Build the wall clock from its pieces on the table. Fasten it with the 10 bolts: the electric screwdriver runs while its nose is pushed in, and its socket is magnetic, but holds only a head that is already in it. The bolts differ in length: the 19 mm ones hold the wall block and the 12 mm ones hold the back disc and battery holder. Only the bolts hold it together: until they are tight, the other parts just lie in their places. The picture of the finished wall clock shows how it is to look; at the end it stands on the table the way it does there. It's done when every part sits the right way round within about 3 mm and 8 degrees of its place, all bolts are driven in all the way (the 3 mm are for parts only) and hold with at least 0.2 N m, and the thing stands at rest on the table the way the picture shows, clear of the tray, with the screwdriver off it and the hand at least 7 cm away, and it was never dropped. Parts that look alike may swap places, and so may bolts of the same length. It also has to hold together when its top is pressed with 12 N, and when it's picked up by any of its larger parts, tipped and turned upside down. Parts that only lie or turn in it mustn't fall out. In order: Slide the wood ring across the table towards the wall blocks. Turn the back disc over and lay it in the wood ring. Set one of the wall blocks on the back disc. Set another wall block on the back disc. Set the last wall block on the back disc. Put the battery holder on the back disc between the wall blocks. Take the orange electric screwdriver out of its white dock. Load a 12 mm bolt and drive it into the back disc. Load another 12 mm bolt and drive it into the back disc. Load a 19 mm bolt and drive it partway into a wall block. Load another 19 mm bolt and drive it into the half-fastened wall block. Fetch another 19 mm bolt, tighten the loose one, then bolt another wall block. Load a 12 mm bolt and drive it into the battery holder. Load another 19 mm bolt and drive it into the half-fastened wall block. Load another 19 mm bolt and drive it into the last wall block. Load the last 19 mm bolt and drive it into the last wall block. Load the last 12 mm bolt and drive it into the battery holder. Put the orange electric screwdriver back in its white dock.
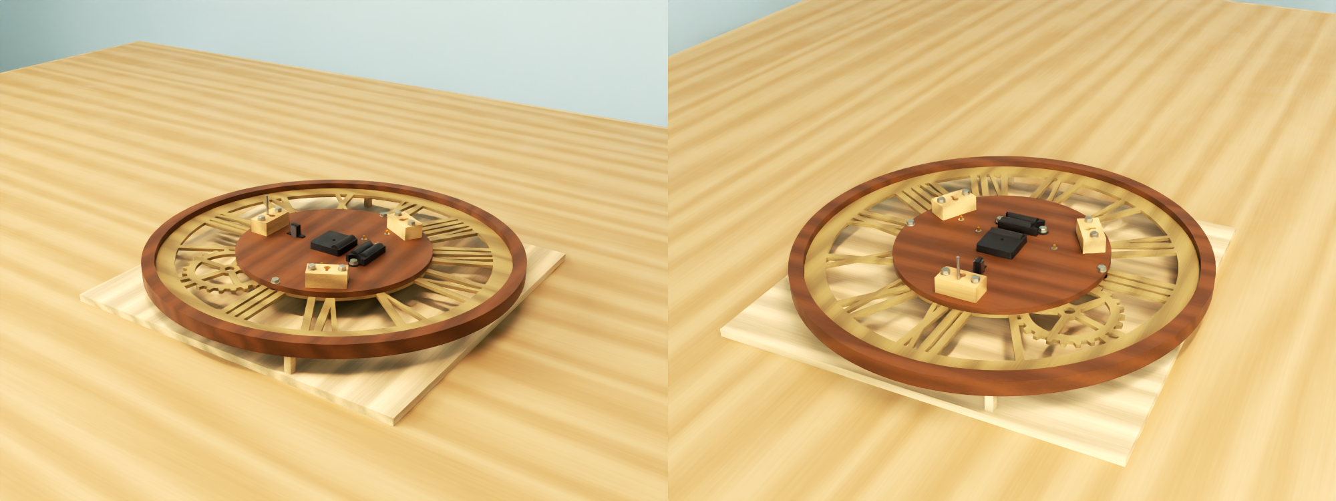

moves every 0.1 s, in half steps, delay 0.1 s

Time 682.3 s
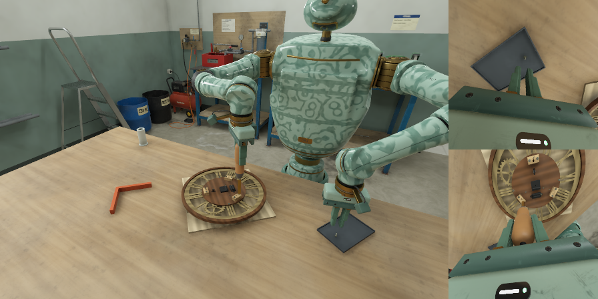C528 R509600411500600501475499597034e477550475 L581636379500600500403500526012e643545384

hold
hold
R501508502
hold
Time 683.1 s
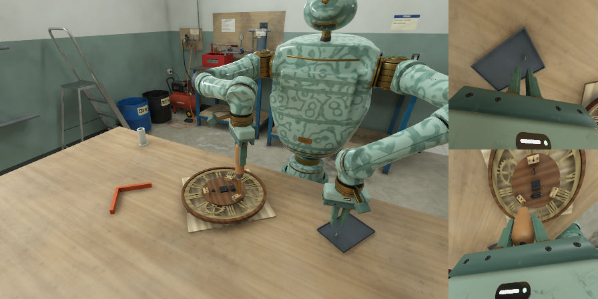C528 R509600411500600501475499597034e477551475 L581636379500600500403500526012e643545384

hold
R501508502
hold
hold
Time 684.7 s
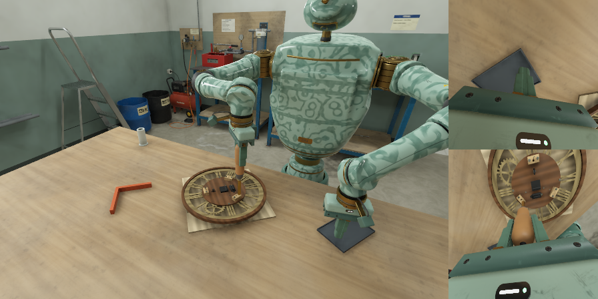C528 R509600411500600501475499597034e477551475 L579639370500600500403500526000e640548384

L501506504
L502502506
R499508503 L504500509
L504498514
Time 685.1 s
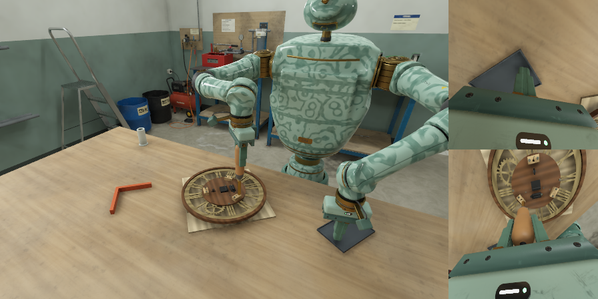C528 R509601411500600501475499597034e477551476 L579640371500600500403500526000e640549384

L504498517
L504498517500500500514
R500508500 L505496518500500500512
L505492518e504488499
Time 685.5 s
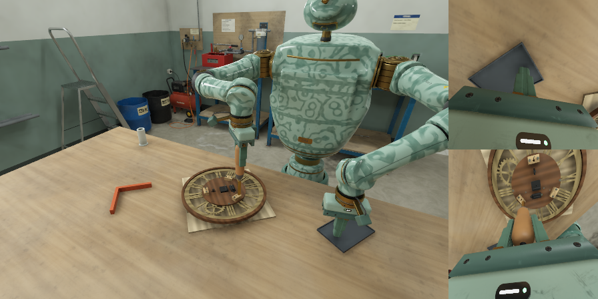C528 R509601411500600501474499597034e477551476 L580640374500600500403500526000e641548384

L507488522
L507484524
L506484520
L504488514
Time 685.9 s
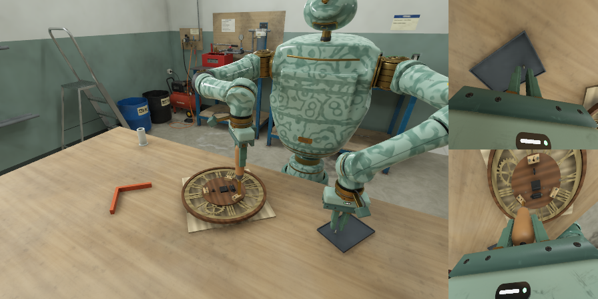C528 R509601411500600501475499597034e477551476 L581637379500600500403500526012e643546384

L501492509
L501496504
hold
hold
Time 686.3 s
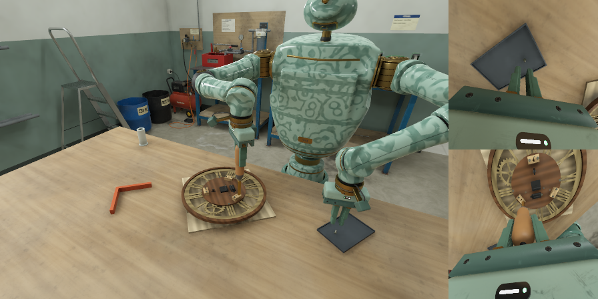C528 R509601411500600501475499597034e477551476 L582635381500600500403500526012e644544384

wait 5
R500506500500496500500
R502502499500490500500
R501486502
R502462506497496499500
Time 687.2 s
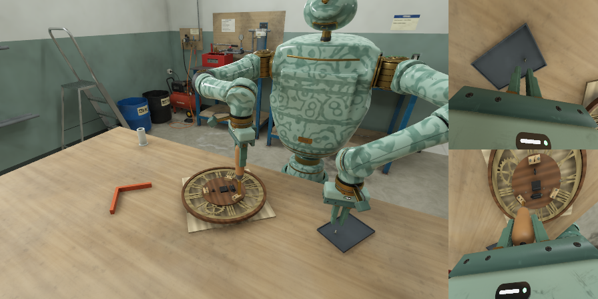C528 R509600411500600501471499596034e477550475 L582636381500600500403500526012e644544384

R502460506
R502474503
hold
hold
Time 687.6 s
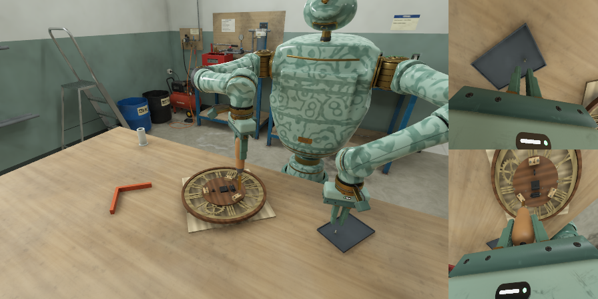C528 R509594411500600500470500595034e476547476 L582635381500600500403500526012e644544384

hold
hold
hold
R501498502
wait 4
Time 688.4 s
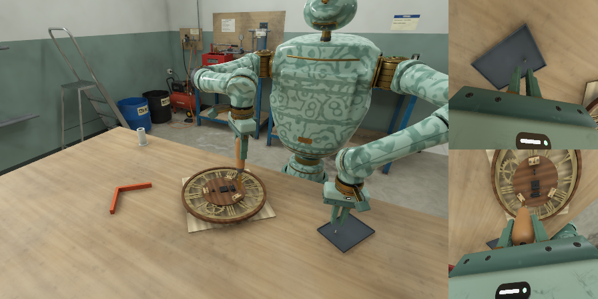C528 R509595411500600500470500595034e476547476 L582636381500600500403500526012e644544384

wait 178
L500500500500506500500
L500500500500514500500
L499500498500526500500
L498502494500540500500
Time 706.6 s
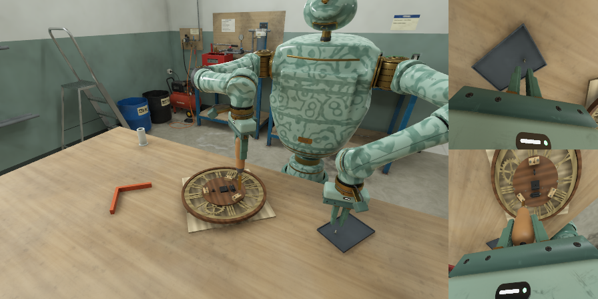C528 R509595411500600500470500595034e476547476 L581636380500600500407500536012e643544384

L498502494500550500500
L498502494500554500500
L497502492500554500500
L496502493500554500500
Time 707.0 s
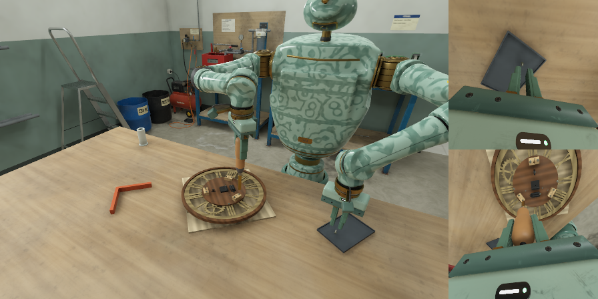C528 R509595411500600500470500595034e476547476 L581637379501600500424500565012e642544384

L497504495498556501500
L498504494498556501500
L498504494500550500500
L498506497500540500500
